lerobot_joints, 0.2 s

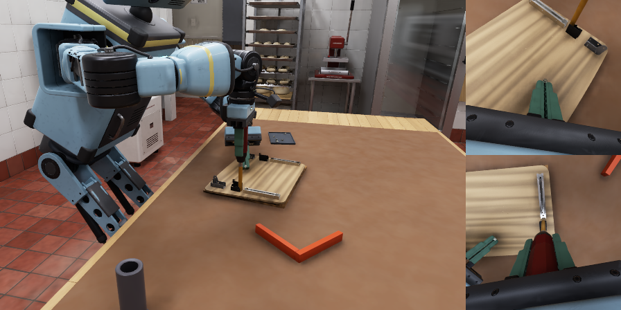R joints 118 50 -87 107 89 -92 57, 503 -250 133, 1 0 -100, -1 -100 0, 30. L joints 77 14 -65 99 50 -63 -1, 489 -103 31, 22 -64 -74, -94 -33 0, 2. Torso joints 366. Base. Camera 662 -1072 426, -20 92 -35, 98 22 2
{"right_j1.pos": 118.1, "right_j2.pos": 50.2, "right_j3.pos": -86.9, "right_j4.pos": 106.7, "right_j5.pos": 89.1, "right_j6.pos": -91.9, "right_j7.pos": 57.0, "right_grip.pos": 28, "left_j1.pos": 76.7, "left_j2.pos": 13.8, "left_j3.pos": -64.8, "left_j4.pos": 99.4, "left_j5.pos": 49.8, "left_j6.pos": -63.3, "left_j7.pos": -0.7, "left_grip.pos": 1, "t1.pos": 366.4, "forward.pos": 0.0, "left.pos": 0.0, "turn_left.pos": 0.0}

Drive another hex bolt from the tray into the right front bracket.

{"right_j1.pos": 118.6, "right_j2.pos": 50.4, "right_j3.pos": -86.6, "right_j4.pos": 106.9, "right_j5.pos": 89.6, "right_j6.pos": -92.6, "right_j7.pos": 57.1, "right_grip.pos": 0, "left_j1.pos": 76.7, "left_j2.pos": 13.8, "left_j3.pos": -64.9, "left_j4.pos": 99.3, "left_j5.pos": 49.7, "left_j6.pos": -63.3, "left_j7.pos": -0.7, "left_grip.pos": 0, "t1.pos": 366.4, "forward.pos": 0.0, "left.pos": -0.1, "turn_left.pos": 0.0}
